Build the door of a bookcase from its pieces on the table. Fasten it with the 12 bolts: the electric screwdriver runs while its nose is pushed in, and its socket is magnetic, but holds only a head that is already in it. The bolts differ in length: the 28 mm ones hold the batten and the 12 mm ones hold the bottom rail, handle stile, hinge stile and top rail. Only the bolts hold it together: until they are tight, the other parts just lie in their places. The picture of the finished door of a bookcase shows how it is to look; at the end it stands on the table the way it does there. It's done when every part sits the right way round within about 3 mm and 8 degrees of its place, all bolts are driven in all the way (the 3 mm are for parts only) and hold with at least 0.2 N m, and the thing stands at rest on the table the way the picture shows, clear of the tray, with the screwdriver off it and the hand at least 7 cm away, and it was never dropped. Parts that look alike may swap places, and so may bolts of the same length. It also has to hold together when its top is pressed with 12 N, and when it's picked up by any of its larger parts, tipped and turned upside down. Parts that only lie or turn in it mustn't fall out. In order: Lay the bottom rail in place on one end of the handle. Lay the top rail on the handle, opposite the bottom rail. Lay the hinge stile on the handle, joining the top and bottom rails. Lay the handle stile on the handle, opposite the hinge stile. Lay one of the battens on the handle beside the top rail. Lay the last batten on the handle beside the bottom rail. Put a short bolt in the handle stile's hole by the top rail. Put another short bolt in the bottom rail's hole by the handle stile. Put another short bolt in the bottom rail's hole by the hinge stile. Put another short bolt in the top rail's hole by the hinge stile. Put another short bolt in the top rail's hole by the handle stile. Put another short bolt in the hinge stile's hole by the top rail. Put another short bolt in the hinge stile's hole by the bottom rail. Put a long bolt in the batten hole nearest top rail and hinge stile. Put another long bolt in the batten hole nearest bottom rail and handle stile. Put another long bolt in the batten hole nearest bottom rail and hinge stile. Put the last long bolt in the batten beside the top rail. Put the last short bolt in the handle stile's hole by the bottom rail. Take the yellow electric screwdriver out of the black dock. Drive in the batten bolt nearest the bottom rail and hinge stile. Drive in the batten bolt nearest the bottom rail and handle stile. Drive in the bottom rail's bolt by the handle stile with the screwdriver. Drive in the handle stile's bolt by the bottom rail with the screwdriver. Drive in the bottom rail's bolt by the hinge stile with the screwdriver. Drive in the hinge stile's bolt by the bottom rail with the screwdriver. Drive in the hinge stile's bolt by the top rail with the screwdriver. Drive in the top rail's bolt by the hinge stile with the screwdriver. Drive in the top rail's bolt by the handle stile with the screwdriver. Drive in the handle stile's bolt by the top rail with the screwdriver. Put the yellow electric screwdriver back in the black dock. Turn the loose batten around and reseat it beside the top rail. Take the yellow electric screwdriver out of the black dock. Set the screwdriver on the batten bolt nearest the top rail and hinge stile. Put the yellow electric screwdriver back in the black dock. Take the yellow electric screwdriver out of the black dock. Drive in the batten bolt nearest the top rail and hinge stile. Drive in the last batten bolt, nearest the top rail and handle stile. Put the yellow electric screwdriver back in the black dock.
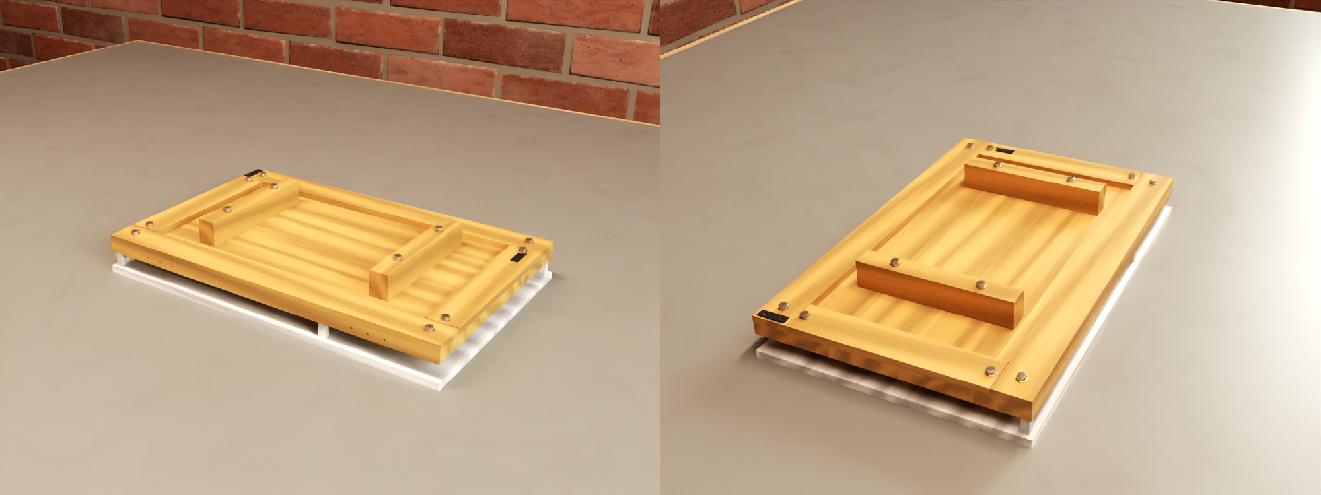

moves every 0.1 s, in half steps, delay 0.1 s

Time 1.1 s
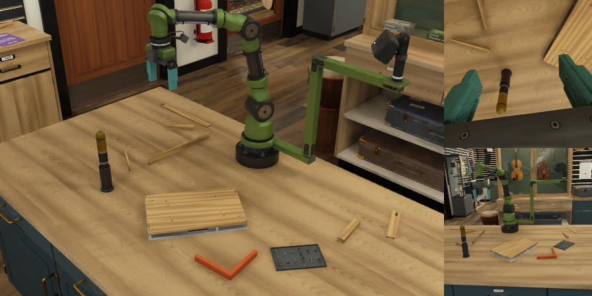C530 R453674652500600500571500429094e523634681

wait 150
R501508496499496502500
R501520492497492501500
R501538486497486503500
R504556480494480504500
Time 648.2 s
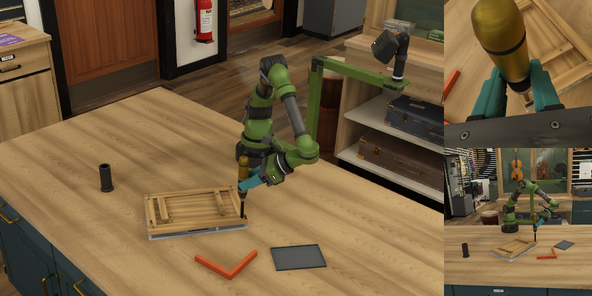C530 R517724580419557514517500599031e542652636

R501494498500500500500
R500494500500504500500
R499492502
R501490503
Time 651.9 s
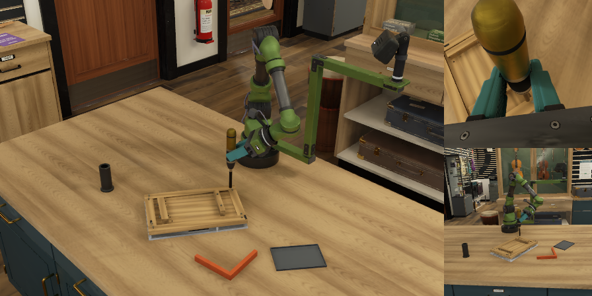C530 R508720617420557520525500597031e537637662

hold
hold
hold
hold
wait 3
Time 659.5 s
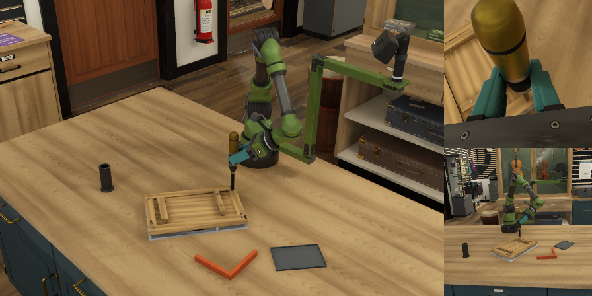C530 R510724618421557522526500597031e537638659

hold
hold
hold
hold
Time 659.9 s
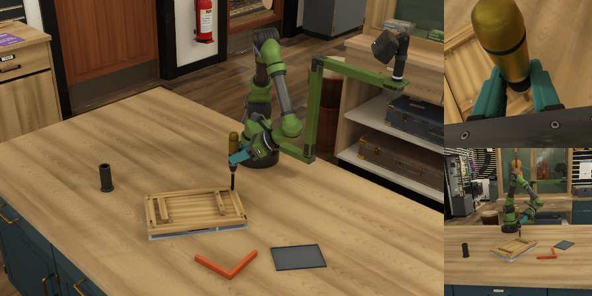C530 R510724618421557522526500597031e537638659

R499504502
R499506502
hold
R500506500
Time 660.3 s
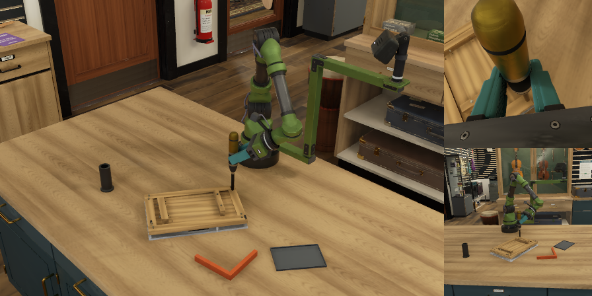C530 R510724618421557521526500597031e537638659

hold
hold
hold
hold
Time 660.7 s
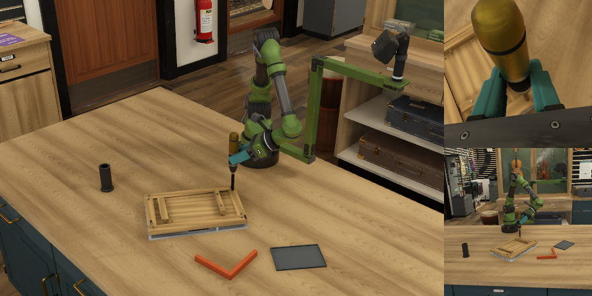C530 R510724618420557521526500597031e537638659

hold
R498506499
hold
hold
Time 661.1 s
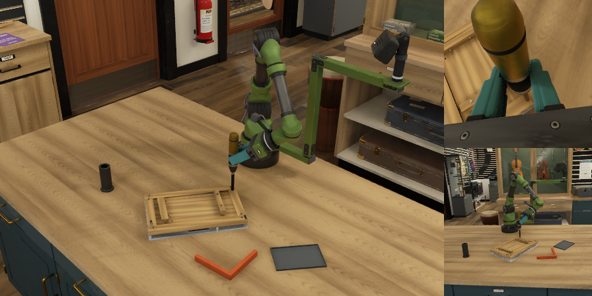C530 R510725618420557521526500597031e537638658

R499504502
hold
hold
hold
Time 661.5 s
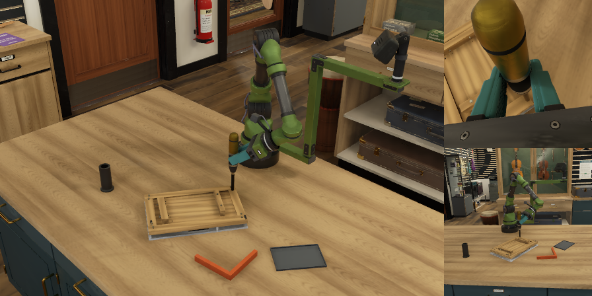C530 R510725618420557521526500597031e537638658

hold
R500506500
hold
hold
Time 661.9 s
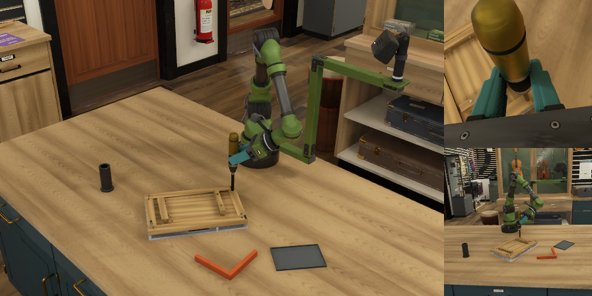C530 R510725618420557521526500597031e537638658

hold
hold
hold
R499506502
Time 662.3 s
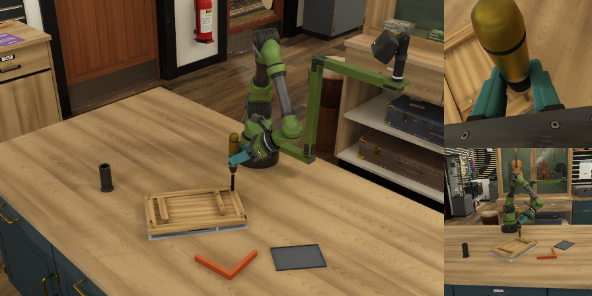C530 R510725618420557522526500597031e537638658

hold
R497504501501500498500
R498504499
hold
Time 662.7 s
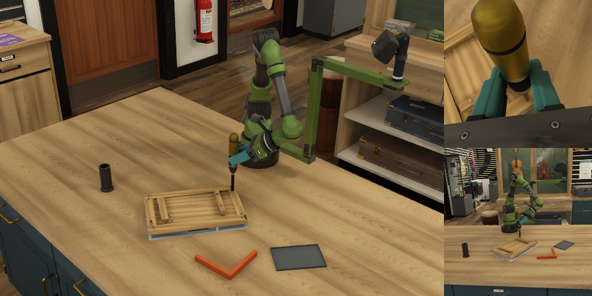C530 R510725618420557521526500597031e537638658

R499506502
hold
hold
hold
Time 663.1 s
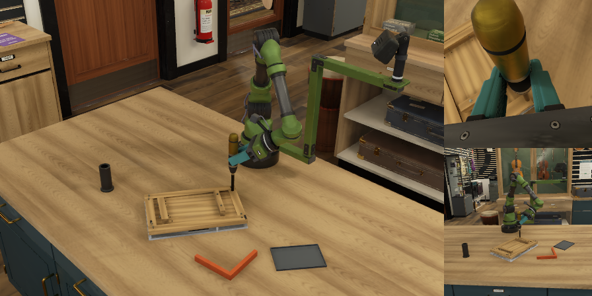C530 R510725618421557521526500597031e537638658

hold
R500506500
hold
hold
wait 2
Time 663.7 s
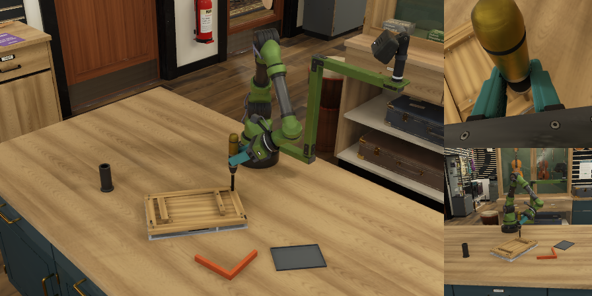C530 R510725618421557522526500597031e537638658

hold
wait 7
R499502502
R499498502500498500500
R499496502500494500500
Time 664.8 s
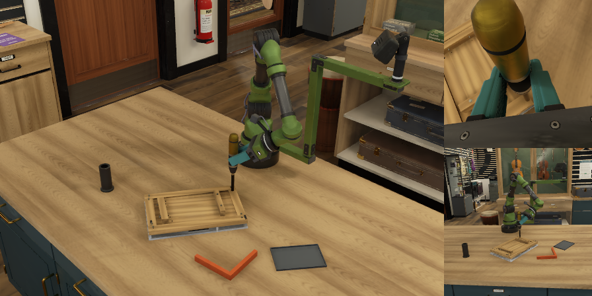C530 R510725618421557521526500597031e537638658

R500496500500494500500
R500496500501496498500
R500494500500496500500
R500494500500496500500
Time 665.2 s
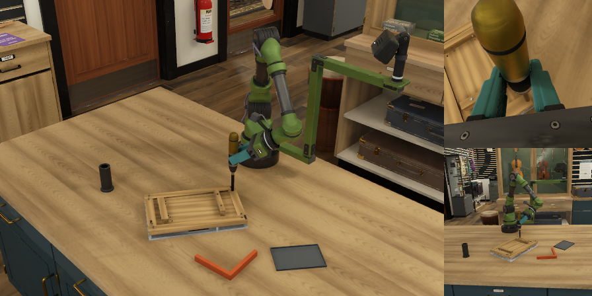C530 R510724618420557518522500597031e537638660

R500494500500496500500
R500494500500500500500
R500494500500504500500
R500492500
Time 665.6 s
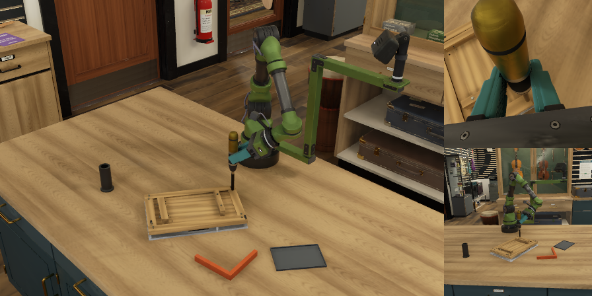C530 R510723618420557517520500598031e537637662

R500490500
R499486502
R498484506
R493488512
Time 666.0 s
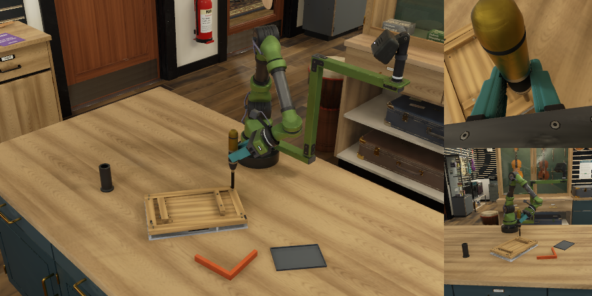C530 R510721618420557518522500598031e537637663

R487494521
R487498523
R489498522
R492498514
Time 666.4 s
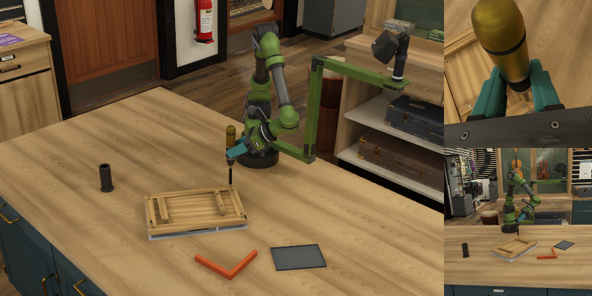C530 R508720622420558518522500598031e537635667

R494498509
R498500506
hold
hold
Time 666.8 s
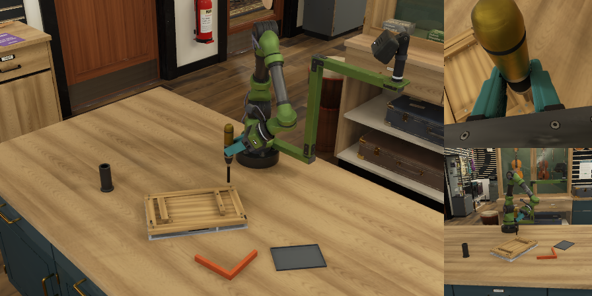C530 R506720624420557518522500598031e537635669

hold
hold
R500498500
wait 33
R503500497
R507502494
R509504493
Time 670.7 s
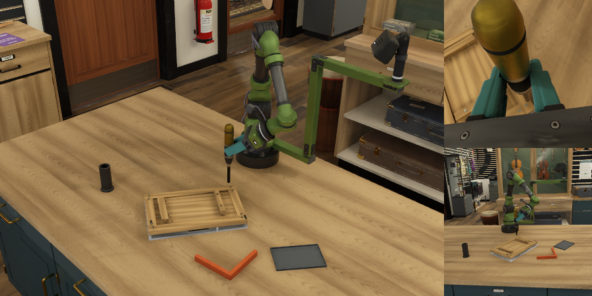C530 R507720624420557518522500598031e537635669

R508504490
R507504492
R507504494
hold
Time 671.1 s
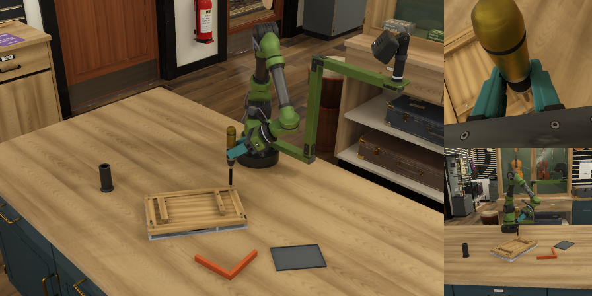C530 R509721622420557518522500598031e537636667

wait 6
R500498500
hold
hold
hold
R500500500
R498502499
R498504499
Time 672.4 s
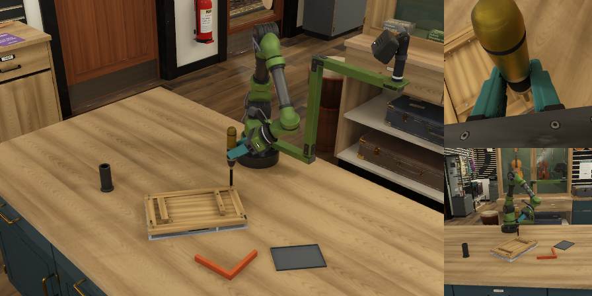C530 R509722622420557518522500598031e537636666

R500506500
R500506500
R502506501
R500508500
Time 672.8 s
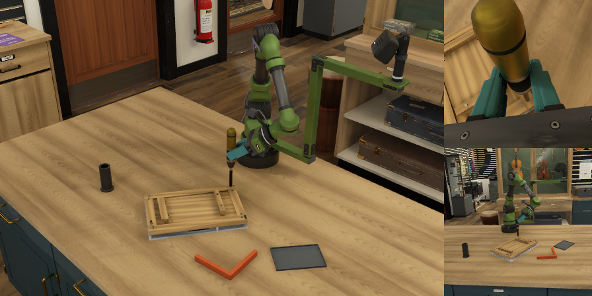C530 R509723622420557518522500598031e537636665

hold
R500506500
hold
hold
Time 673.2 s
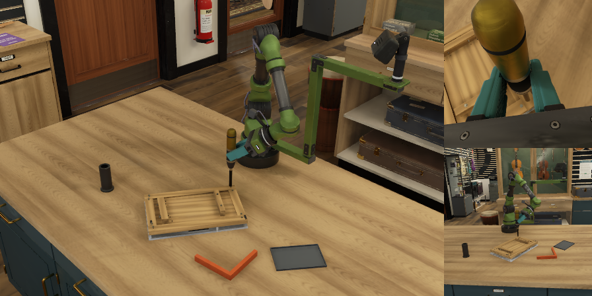C530 R508723622419556518522500598031e537636664

R503506499
hold
hold
hold
